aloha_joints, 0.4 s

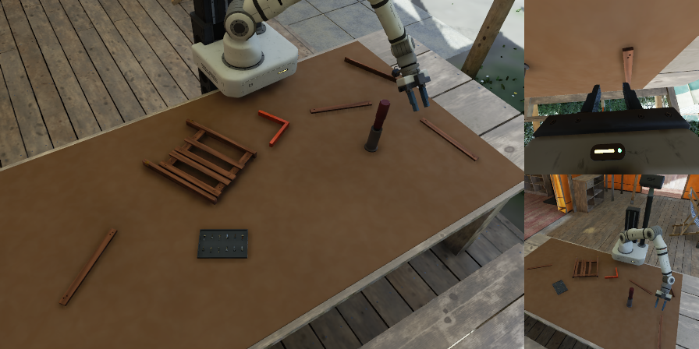R joints -49 52 92 -85 37 -52, 606 425 848, 73 -8 -68, 10 99 -1, 40. Torso joints 495. Base. Camera 1200 -693 1849, -51 35 -78, 56 83 1
[-0.858, 0.914, 1.612, -1.492, 0.650, -0.903, 0.37, 0.495, 0.000, 0.000, 0.000]

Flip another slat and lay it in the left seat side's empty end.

[-0.868, 1.016, 1.525, -1.654, 0.612, -0.838, 0.37, 0.495, 0.000, 0.000, 0.000]
